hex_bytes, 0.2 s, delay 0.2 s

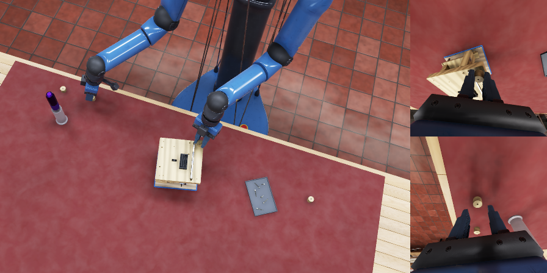R -341 1607 893, -26 97 2, -7 0 -100, 42. L 117 1513 648, -18 94 -28, 83 0 -56, 21. Base. Camera 1660, 8 91 40, 100 -9 0

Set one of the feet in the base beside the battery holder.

8008008008008008008E380D7FF8077D37FF801A4D800800800
